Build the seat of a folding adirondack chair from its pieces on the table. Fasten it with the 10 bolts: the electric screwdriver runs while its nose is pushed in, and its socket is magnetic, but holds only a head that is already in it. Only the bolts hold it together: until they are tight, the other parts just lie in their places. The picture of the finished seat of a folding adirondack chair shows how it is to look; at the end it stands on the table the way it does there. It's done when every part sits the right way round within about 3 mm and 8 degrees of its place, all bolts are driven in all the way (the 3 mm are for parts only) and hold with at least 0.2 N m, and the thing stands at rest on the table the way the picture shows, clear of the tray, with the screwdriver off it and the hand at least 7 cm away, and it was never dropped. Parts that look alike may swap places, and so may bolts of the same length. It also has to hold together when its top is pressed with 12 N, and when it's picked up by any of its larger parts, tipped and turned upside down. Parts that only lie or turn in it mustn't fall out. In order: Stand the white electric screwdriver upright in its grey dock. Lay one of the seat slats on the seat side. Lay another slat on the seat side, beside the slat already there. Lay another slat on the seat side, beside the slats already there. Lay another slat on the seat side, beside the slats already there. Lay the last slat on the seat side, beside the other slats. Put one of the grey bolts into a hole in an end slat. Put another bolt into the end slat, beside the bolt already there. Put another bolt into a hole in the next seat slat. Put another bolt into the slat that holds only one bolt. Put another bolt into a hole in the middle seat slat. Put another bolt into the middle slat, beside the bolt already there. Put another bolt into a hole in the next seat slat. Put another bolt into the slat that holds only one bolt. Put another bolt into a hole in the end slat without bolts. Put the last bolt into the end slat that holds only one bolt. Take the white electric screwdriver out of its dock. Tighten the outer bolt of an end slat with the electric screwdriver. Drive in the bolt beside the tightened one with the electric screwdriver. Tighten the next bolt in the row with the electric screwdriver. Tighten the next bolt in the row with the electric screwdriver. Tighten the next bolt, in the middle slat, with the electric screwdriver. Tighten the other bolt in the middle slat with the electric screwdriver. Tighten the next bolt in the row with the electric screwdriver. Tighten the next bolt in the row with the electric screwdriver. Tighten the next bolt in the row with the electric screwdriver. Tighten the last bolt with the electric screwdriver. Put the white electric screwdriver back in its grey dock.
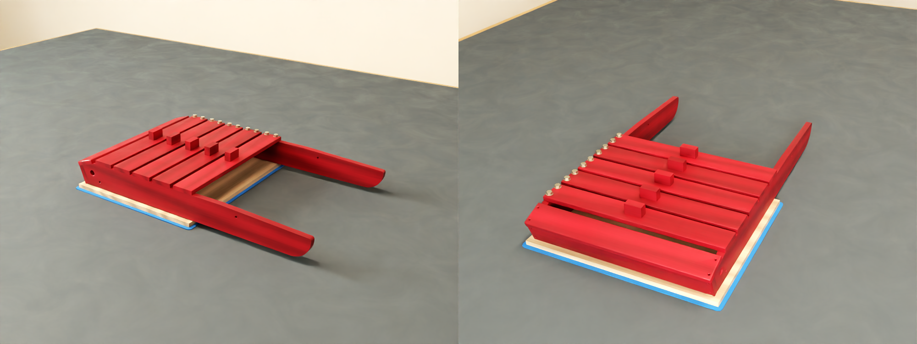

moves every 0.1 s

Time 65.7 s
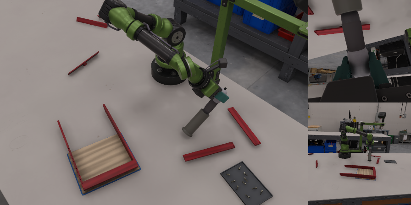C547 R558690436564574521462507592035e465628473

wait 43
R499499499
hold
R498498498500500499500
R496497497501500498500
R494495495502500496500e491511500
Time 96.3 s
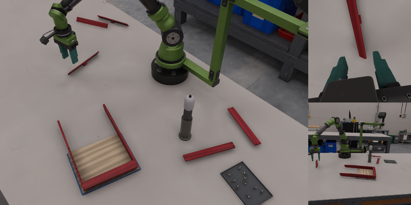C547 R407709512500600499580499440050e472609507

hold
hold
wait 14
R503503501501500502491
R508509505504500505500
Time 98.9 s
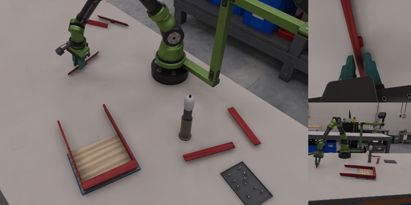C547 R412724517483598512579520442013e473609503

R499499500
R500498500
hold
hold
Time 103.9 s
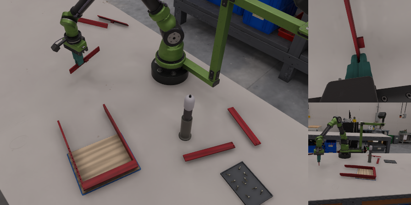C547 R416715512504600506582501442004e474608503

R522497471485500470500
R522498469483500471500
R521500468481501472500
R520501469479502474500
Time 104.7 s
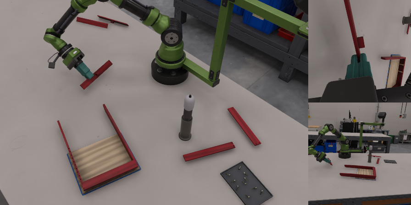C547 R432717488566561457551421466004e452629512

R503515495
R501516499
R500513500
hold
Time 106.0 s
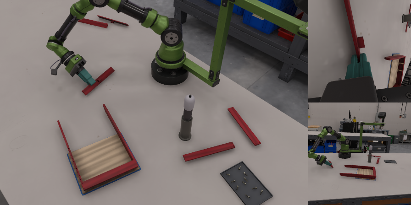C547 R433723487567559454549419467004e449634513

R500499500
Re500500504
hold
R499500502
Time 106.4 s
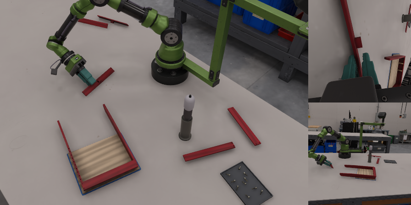C547 R433723487567559454549419467014e449634514

R495500504
R490501507
R488497508
R488490508500499500500
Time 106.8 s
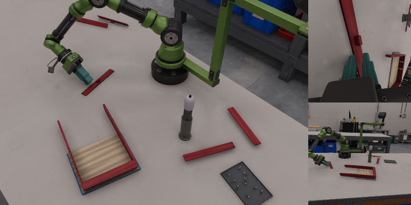C547 R428722490567559454549419468014e448636515

R494488507499495504500
R500490505498489511506
R505493503496482516500
R507497502496477520511
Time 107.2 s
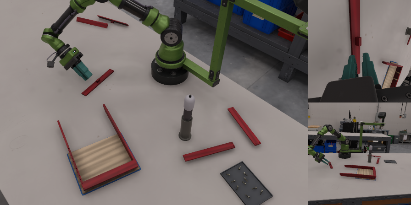C547 R429718492564569465568428482021e452630514

R508499502496475522500
R507498501496475522506
R507497501496474521500
R507497502496473520505
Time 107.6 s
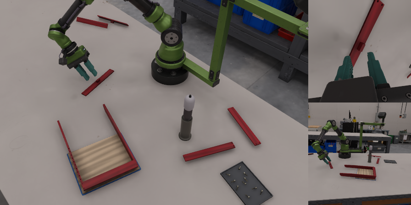C547 R432717492548586482588455517036e461618511

R507497502497473519500
R508497502498473519500e528477500
R507497501498472519500
R506498501498472519500
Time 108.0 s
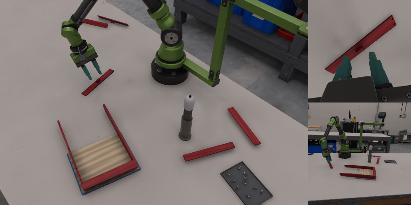C547 R435716493526596494582481554036e474608511

R506497501499473518500
R505496502500474517505
R504497501500478514500
R504498501500484510500
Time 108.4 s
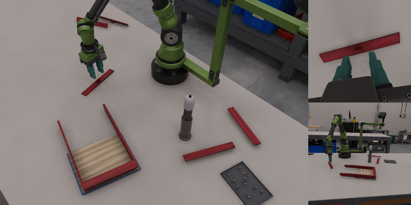C547 R438715493504600499560498580036e486602510

R502498500500491505500
R500499500500496502497
hold
hold
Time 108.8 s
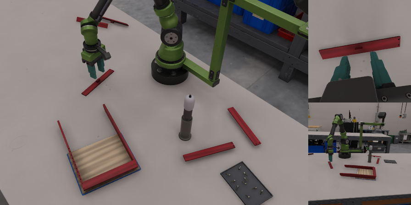C547 R438715493500600500555500583040e489600509

R500500500500501500507
hold
hold
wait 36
R500502500500500500495
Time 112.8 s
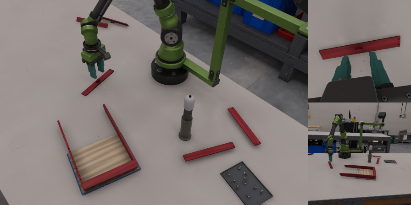C547 R438715493500600500556500583038e489600509

R499509500
R498516501500499500494
R498517501500499500504
R499516501
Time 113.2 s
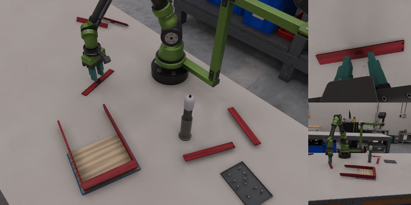C547 R437720494500600500555500583032e484602509

R500514500
R500512499
R500507499
hold
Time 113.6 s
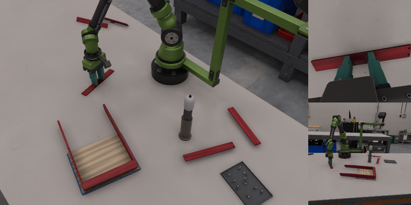C547 R437725494500600500555500583032e480604509

hold
R500500500500500500468
hold
hold
hold
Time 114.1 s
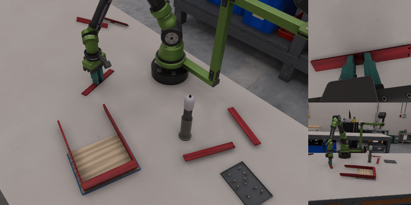C547 R437725494500600500555500583017e480604509

hold
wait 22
R500493499
R500482498
R501474490500494499500
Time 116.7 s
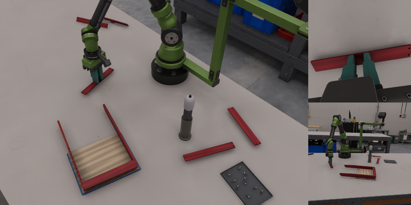C547 R437722493500600500555500583017e483603509

R503470476500484499500
R506470464500476500500
R509473457499472499500
R509480453499470499500
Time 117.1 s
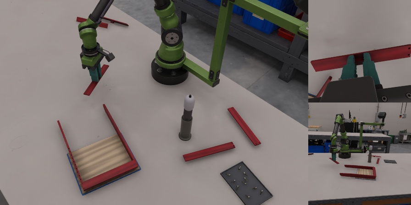C547 R440709479501600499526500596017e491600506

R509491449499467499500
R510496447499466499500e486506491
R511495447499466500500
R511493448499466500500
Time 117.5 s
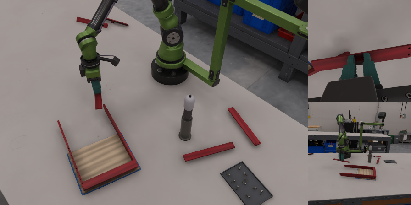C547 R444706457502600499477501597017e487602502

R510491448500465500500
R510492448500465500500
R512495448499466500500
R512498449499466500500
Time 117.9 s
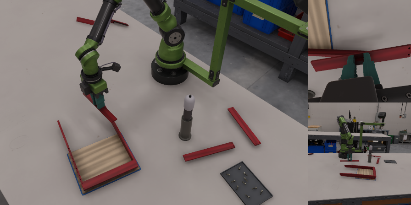C547 R449702434502600501431501572017e480606493

R511498450499466500500
R510499451499466500500e483521474
R509500451499466500500
R508502451499465501500
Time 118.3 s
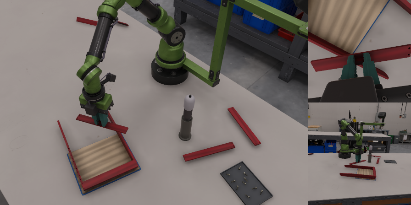C547 R453702413502600501404502529017e472615481

R510505450499465501500
R510508451499466501500
R510510453499466501500
R508511460499470501500
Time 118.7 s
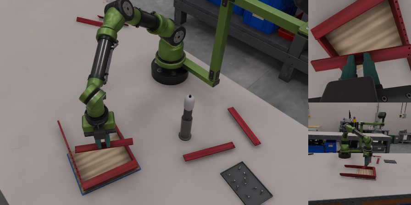C547 R457705392501600501403501477017e471628465

R506513470499477501500
R502516481499485500500
R500519491
R499516498
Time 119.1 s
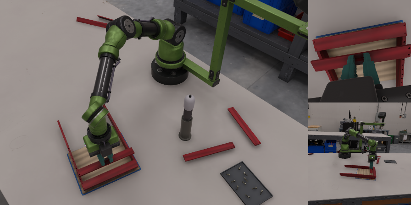C547 R459712383501600500411501455017e472636457

R500508500
hold
R500500500500500500500
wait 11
R500502500
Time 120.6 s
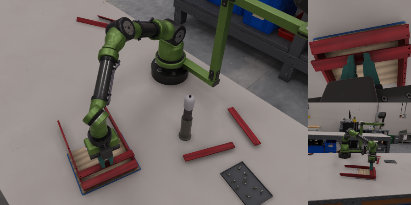C547 R459714383500600500411500455017e472637457

R499503499
R499504499
R499503499
R499502499
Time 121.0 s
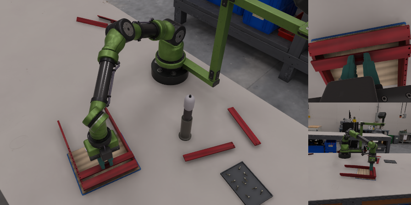C547 R458715382501600500411501455017e472638456

R499501500
R500501500
R501501500
R500501500
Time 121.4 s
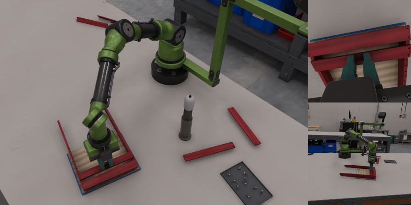C547 R458716382500600500411500455017e472638456

R500501500
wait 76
R500500500500500500515
R500500500500500500513
hold
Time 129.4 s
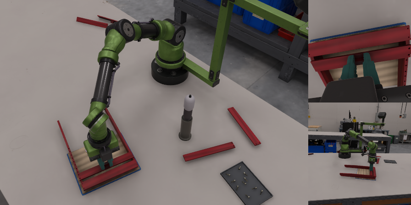C547 R458716382500600500411500455019e472638456

hold
hold
hold
R499494501
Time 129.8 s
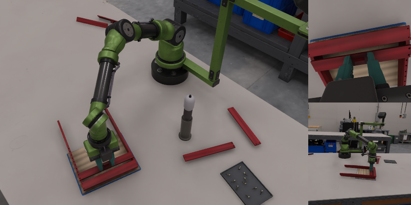C547 R458716382500600500411500455030e472638456

R497485503
R491481514501504500500e495488513
R482484530502509500500
R476490541503513501500
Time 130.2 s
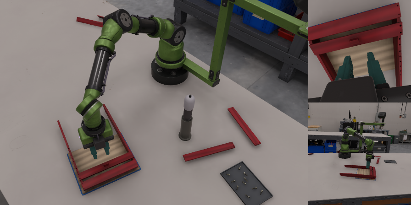C547 R453709391500600502407501463030e470633462

R477496546503514501500
R479499548503514500505
R478499550503514500500
R478499550503514500504
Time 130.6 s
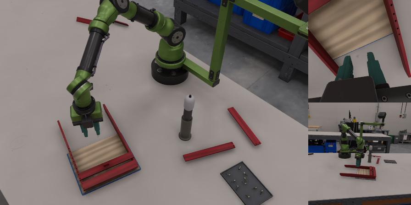C547 R443708412500600506401501483032e467623476

R479500550503515500500e496485531
R480500549503515501500
R481499548502514501500
R482499548502514500503
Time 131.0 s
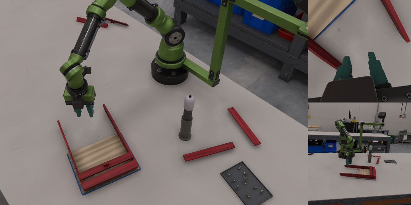C547 R435708433501600509400500505034e467617489

R483499550503515500500
R484499550503515500505
R485499550502514500500e505491525
R486499550502515501500
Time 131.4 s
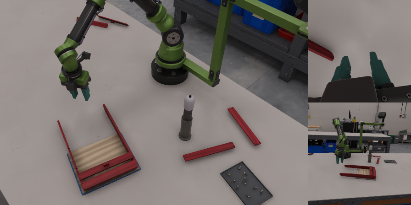C547 R428708455503599511404500527039e469612499

R487499550502515501500
R488499551502515501503
R490499551502515501500
R492500552502515501500
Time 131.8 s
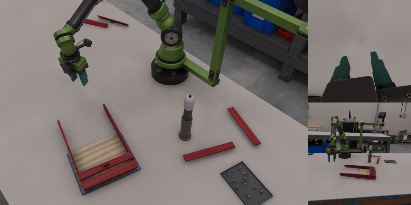C547 R423707477504599513413497548042e473608508

R493502553501515501500
R493503554501516501503
R494501552502516501500
R494499552502516501500e506496505
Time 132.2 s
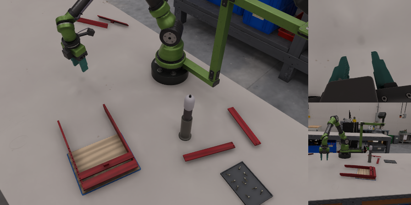C547 R421708500506599514427495568045e477606515

R494499553502516501500e505497501
R494499553502515501503e503498501
R496499553502516502500
R498499552502516502500e500500505
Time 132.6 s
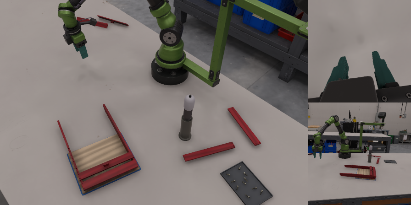C547 R419708523507599515445492583048e478606516

R500500553502517502500e498501502
R501500552502517502500e496503502
R501500553502517502500e494504505
R502501552502517503505e492505505
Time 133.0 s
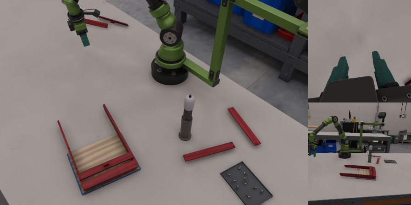C547 R419708546508599515468488594048e477607518

R503502552502517503500
R505502551502517503500e490508508
R506502552502518502500e487510506
R506501552503517503497e484512505
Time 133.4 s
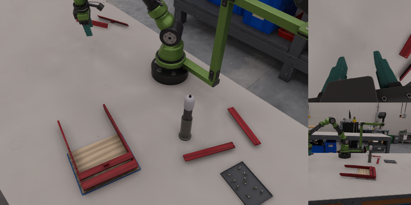C547 R421708569508598516495485599053e472610521

R508501554503518503500e484514508
R508501553503518503500e483516510
R509502553503518503507e480520511
R507502546503516503500e481521509
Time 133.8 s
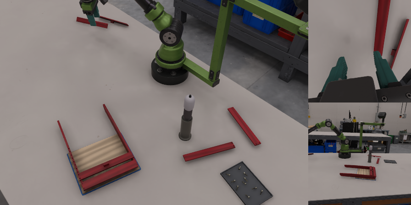C547 R425709592508598517522481596050e464618525

R505501536503513503500e485518508
R505500527502510502500e489514506
R505500520502508502500
R503500513501505501500
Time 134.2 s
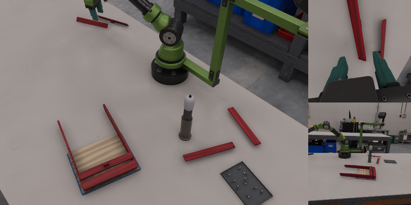C547 R427709602507598519536480591050e459624529

hold
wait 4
R501500500
hold
hold
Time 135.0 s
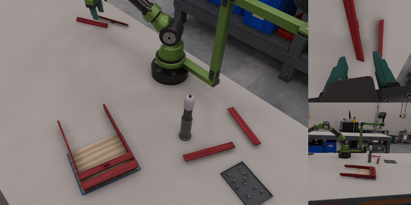C547 R427709603508598519536480591050e459624530

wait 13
R499502501499500501491
R496509504495501502500e495510509
R493517508491501504480e491520518
R491521509489500505500e491525524
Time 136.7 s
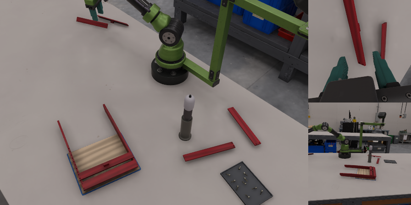C547 R425713605505599512537487592050e457629534

R490521508489500505477e492527523
R493519505492500503500e492524515
R497517504e492519506
R499517502499500501500e492515500
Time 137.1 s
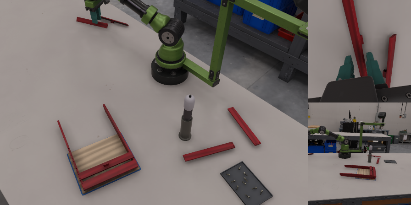C547 R422721607500600500538500593027e454639540

R500516501
R500509500e495507498
hold
hold
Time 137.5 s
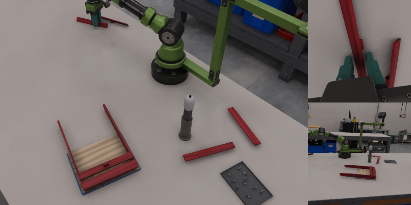C547 R422726607500600500538500593027e452643540

R501500500500500500482
hold
hold
hold
hold
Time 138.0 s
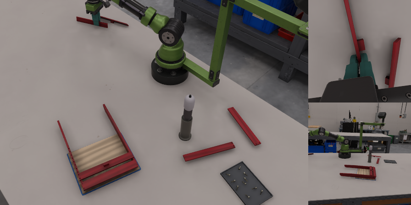C547 R422725607500600500538500593008e452642540

R500501501500500500497
R500499501
R500496500500500500504
R500493500e498500496
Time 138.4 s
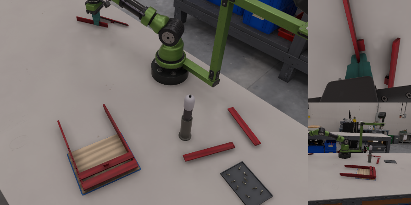C547 R422725608500600500538500593004e452642540

R500494499
R500496499
R500498499e498502497
hold
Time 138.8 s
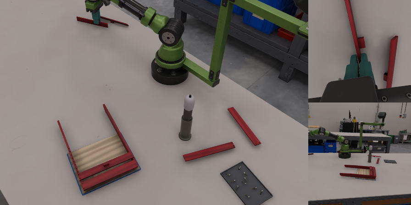C547 R423723607499600500538500593007e451642538

hold
R500500500500500500493
hold
hold
